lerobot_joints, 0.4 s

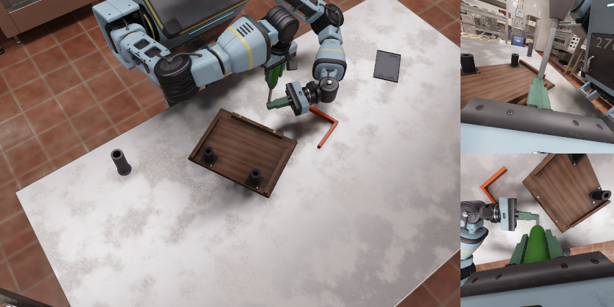R joints 139 5 -85 92 -73 95 -91, 427 56 1020, 1 0 -100, -1 -100 0, 33. L joints 76 43 -62 96 -36 64 -90, 428 62 860, -35 -93 -8, -94 35 0, 0. Torso joints 353. Base. Camera 986 -524 1961, -39 29 -88, 59 81 1
{"right_j1.pos": 139.0, "right_j2.pos": 4.7, "right_j3.pos": -85.2, "right_j4.pos": 92.2, "right_j5.pos": -72.6, "right_j6.pos": 95.0, "right_j7.pos": -90.6, "right_grip.pos": 30, "left_j1.pos": 75.7, "left_j2.pos": 42.7, "left_j3.pos": -62.4, "left_j4.pos": 95.9, "left_j5.pos": -36.1, "left_j6.pos": 64.4, "left_j7.pos": -90.5, "left_grip.pos": 0, "t1.pos": 353.0, "forward.pos": 0.0, "left.pos": 0.0, "turn_left.pos": 0.0}

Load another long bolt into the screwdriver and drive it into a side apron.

{"right_j1.pos": 139.0, "right_j2.pos": 4.9, "right_j3.pos": -85.1, "right_j4.pos": 92.5, "right_j5.pos": -72.5, "right_j6.pos": 95.1, "right_j7.pos": -90.5, "right_grip.pos": 0, "left_j1.pos": 75.5, "left_j2.pos": 42.7, "left_j3.pos": -62.0, "left_j4.pos": 96.0, "left_j5.pos": -35.4, "left_j6.pos": 64.4, "left_j7.pos": -90.7, "left_grip.pos": 0, "t1.pos": 353.1, "forward.pos": -0.2, "left.pos": 0.1, "turn_left.pos": 0.0}
